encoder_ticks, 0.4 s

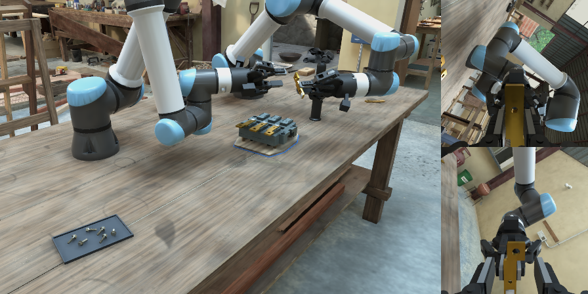R joints 13 33 134 256 51 -60, 490 -30 242, 62 78 1, 38 -31 87, 40. L joints 7 47 64 21 31 -60, 567 16 217, -62 -79 0, 40 -31 86, 17. Camera 1072 -979 520, -59 69 -42, 76 65 1
2192,2418,3571,4965,2625,1365,40,2126,2580,2777,2284,2404,1363,17

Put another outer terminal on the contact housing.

2212,2444,3511,4944,2630,1381,40,2126,2580,2777,2283,2404,1362,8
